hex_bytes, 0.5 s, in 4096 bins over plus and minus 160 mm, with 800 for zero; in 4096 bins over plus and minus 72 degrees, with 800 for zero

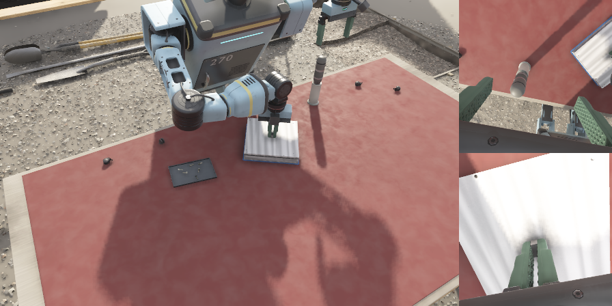R 160 863 990, 0 100 1, 99 0 -10, 7. L 362 582 1176, 0 100 0, -88 0 -48, 110. Base. Camera 909, 0 70 72, 100 -1 0

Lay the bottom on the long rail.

7FC7F782D800800800FFF800800800800800800000800800800
